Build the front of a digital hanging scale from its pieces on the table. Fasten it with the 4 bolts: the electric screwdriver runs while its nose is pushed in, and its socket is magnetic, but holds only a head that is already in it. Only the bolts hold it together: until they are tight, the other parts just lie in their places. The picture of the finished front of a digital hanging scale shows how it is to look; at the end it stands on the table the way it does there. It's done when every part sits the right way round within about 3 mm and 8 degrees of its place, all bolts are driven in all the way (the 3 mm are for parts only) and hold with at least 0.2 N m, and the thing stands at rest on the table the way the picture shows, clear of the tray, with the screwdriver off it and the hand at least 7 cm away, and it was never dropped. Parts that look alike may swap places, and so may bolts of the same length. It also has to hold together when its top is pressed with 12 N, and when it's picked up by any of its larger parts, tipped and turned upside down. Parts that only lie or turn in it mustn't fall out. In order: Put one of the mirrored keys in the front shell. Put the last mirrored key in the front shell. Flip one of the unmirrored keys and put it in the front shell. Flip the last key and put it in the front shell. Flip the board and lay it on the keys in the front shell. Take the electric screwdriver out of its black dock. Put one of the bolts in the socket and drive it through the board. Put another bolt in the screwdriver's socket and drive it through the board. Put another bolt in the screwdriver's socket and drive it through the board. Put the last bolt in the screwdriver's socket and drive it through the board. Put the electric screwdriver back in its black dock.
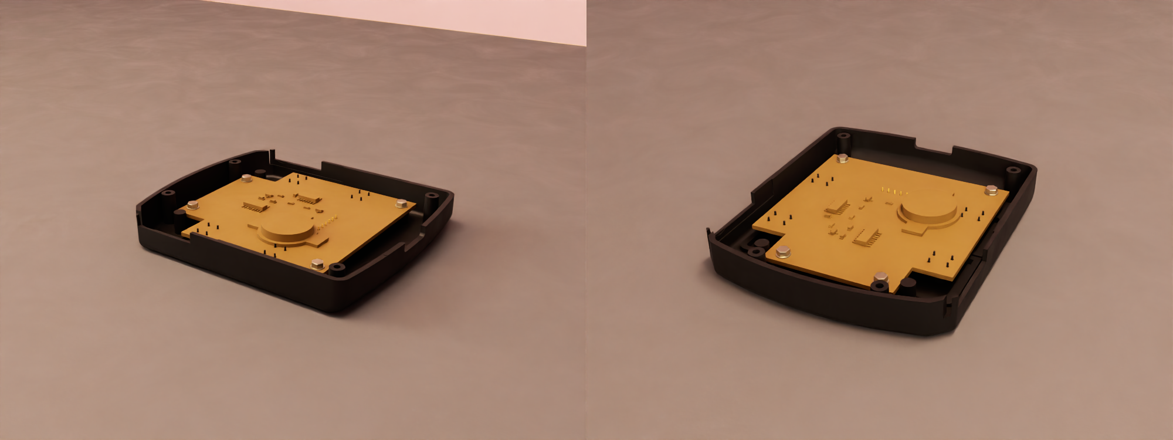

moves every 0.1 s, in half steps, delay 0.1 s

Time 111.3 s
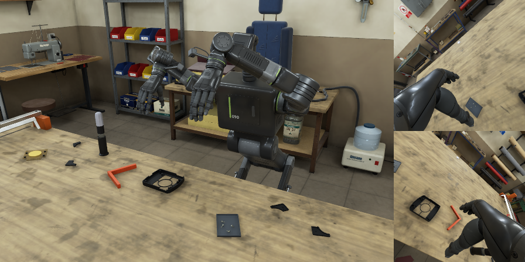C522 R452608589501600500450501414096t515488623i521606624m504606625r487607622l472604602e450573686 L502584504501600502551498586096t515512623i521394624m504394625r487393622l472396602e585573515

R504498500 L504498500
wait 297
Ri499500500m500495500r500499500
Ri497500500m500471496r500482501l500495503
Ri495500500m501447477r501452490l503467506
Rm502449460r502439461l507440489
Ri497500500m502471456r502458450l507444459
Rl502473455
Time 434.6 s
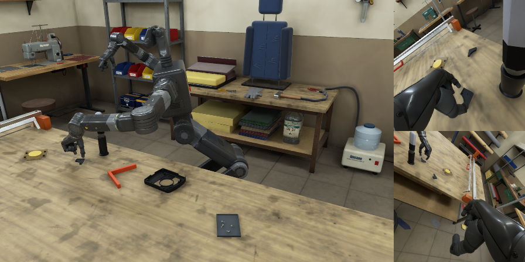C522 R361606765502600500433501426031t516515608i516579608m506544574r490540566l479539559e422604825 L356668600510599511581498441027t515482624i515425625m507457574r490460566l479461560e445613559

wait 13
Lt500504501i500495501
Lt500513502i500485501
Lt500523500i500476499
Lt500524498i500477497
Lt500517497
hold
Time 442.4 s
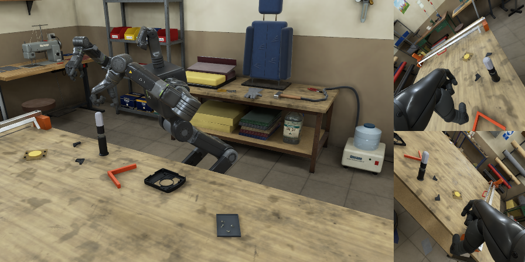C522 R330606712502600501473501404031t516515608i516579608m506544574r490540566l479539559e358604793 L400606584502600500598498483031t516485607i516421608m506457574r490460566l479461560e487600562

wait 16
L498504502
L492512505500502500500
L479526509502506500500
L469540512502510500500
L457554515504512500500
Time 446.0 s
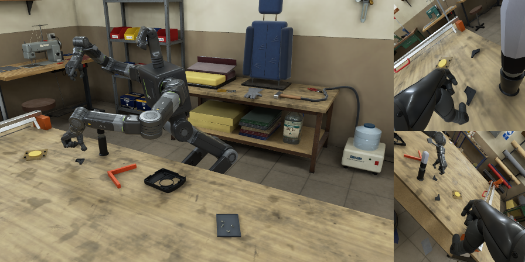C522 R329606712502600501473501404031t516515608i516579608m506544574r490540566l479539559e358604794 L358663597510599510583498444031t516485607i516421608m506457574r490460566l479461560e449621566

L490520501500504500500
L498508500500502500500
hold
L502498500
hold
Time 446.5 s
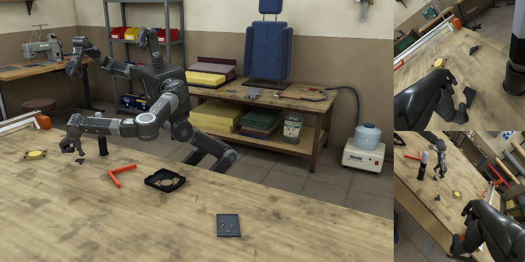C522 R330606712502600501473501404031t516515608i516579608m506544574r490540566l479539559e358604793 L355669598510599510581498441031t516485607i516421608m506457574r490460566l479461560e446624567

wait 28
L504502500500502500500
L504510498500506500500
L506520498500510500500
L504530498500516502500
L502534498500516502500
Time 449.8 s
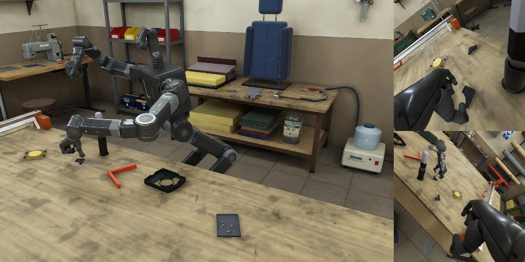C522 R330606712502600501473501404031t516515608i516579608m506544574r490540566l479539559e358604793 L355671598511599510579498439031t516485607i516421608m506457574r490460566l479461560e446625568

L502532498500512500500
L504522496500506500500
L504514498
L504508500
hold
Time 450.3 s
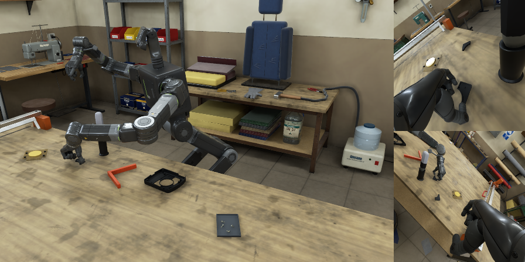C522 R329606712502600501473501404031t516515608i516579608m506544574r490540566l479539559e358604793 L356677598511599509574498433031t516485607i516421608m506457574r490460566l479461560e444628569

L502502502
hold
Lt501496499i501505499
hold
hold
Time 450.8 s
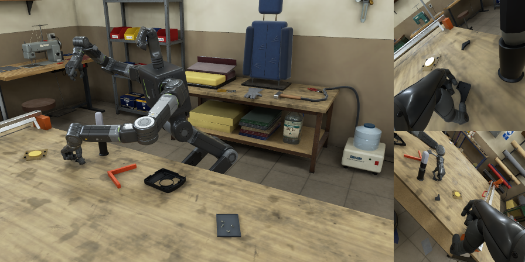C522 R329606712502600501473501404031t516515608i516579608m506544574r490540566l479539559e358604793 L356678598511599509574498433030t516484607i516423608m506457574r490460566l479461560e444629569

Lt500499500i500501500
Lt500497499i500503499m500500498r500500498l500500498
Lt500495499i500504499m500500497r500500497l501500497
Lm500500497r500500497
Lm500500497r500500497l501500497
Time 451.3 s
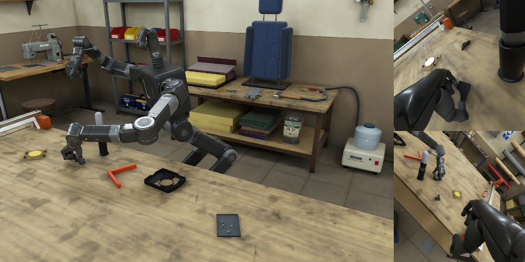C522 R330606712502600501473501404031t516515608i516579608m506544574r490540566l479539559e358604793 L356678598511599509574498433025t516481606i516426607m506456573r490460564l479461558e444629569

Lm500500497r500500497
Li501505499m500500497r500500497l500500498
Lm500500497r500500497l500500498
Lm500500497l500500498
Lm500500497r500499497l500499498
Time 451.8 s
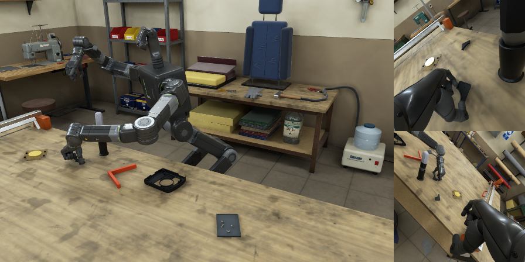C522 R330606712502600501473501404031t516515608i516579608m506544574r490540566l479539559e358604793 L356678598511599509574498433025t516481607i517426607m506456568r491460560l479461554e444629569

Lm500500497l500499498
hold
Lm500499498r499499499l500499499
hold
Lm500499499r499499499l500499499
Lr500498499
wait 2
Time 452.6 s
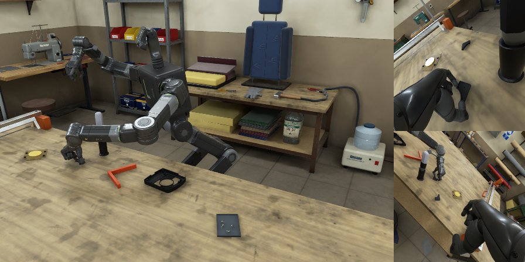C522 R330606712502600501473501404031t516515608i516579608m506544574r490540566l479539559e358604793 L356678598511599509574498433026t516481607i517426607m506455563r490457556l478459551e444629569

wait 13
Lt501495499
L502496500
L502492500
L502484500i500504499
L504472498500496500500
L508464497500494500500e509478491
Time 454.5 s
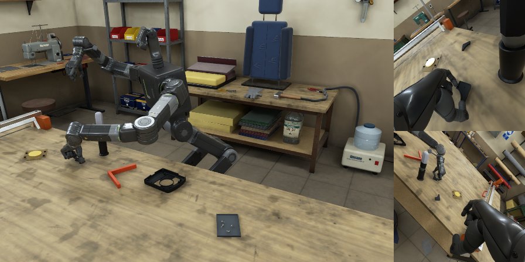C522 R329606712502600501473501404031t516515608i516579608m506544574r490540566l479539559e358604793 L356677598511599509574498433026t517481607i516426607m506455563r490457556l478459551e444628569

L515458493500486500500
L523458490500482500500
L531462486500476500500
L535468480500472502500
L542476477500468500500
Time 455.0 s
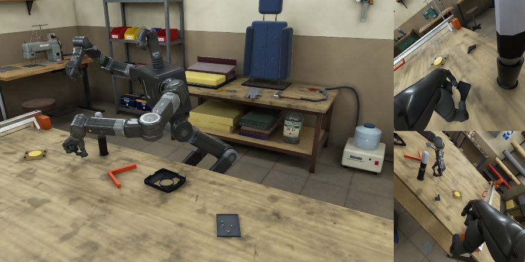C522 R330606712502600501473501404031t516515608i516579608m506544574r490540566l479539559e358604793 L359669596510599510581498442026t517481607i516426608m506455563r490457556l478459551e451623566

L546480475500468500500
L550482475500468500500
L550486477500470500500t500495499
L548488477498470500500
L546488477498470500500
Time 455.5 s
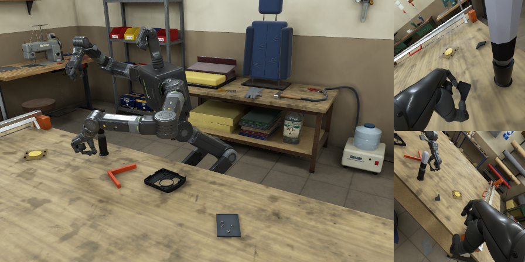C522 R330606712502600501473501404031t516515608i516579608m506544574r490540566l479539559e358604793 L371664590506599512594498467026t517481607i516426608m506455563r490457556l478459551e466619562

L546490475498468500500
L548492475500468500500
L550494475500468500500
L548494475500470500500
L548494475498470500500
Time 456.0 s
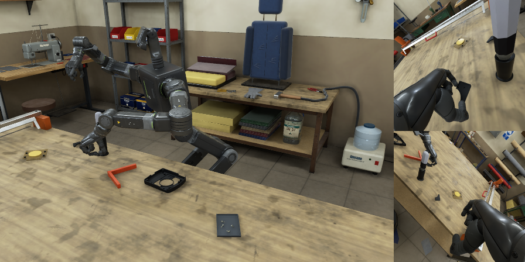C522 R330606712502600501473501404031t516515608i516579608m506544574r490540566l479539559e358604793 L382662584503599513600498493026t517481607i516426608m506455563r490457556l478459551e481616562

L546494475498470500500
L544494475498468500500
L544492475500468500500
L546492477500468500500
L546494477498470500500
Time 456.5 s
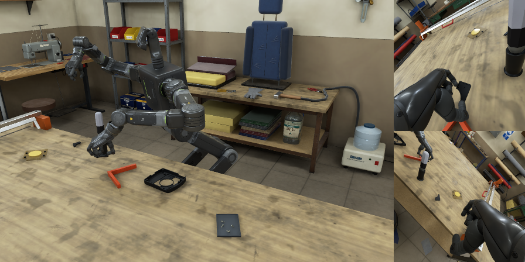C522 R330606712502600501473501404031t516515608i516579608m506544574r490540566l479539559e358604793 L392661577499599512598498519026t517481607i516426608m506455563r490457556l478459551e494613563

L546496477498470500500
L546498477498470500500
L550496477500468498500
L552494477500468498500
L552494477498468500500
